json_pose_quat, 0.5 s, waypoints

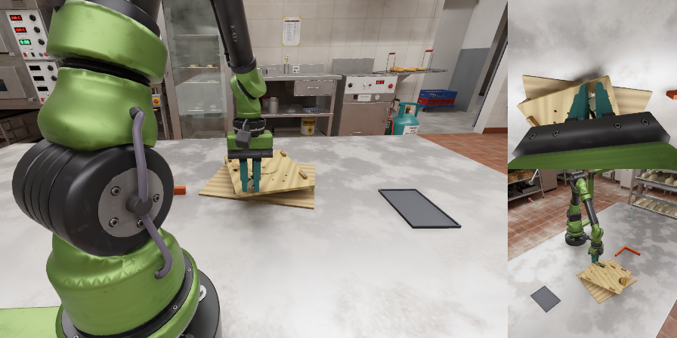R 304 -127 49, -5 0 -100, -5 100 1, 16. Camera -174 -122 314, 90 -2 -43, -3 -100 -1
{"arm": {"position": [0.304, -0.127, 0.049], "rotation": [0.025, 0.024, -0.999, -0.002], "gripper": 0.016}}

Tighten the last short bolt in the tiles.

{"arm": {"gripper": 0.013}}
